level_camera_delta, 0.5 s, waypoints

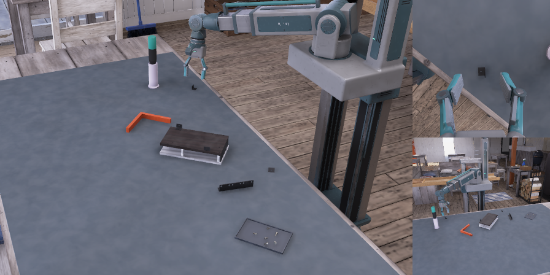R -29 1028 2125, -8 98 -19, -94 -1 34, 65. Base. Camera 1097, 1 54 84, 100 -2 0

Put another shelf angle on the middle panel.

R506512541433501525455
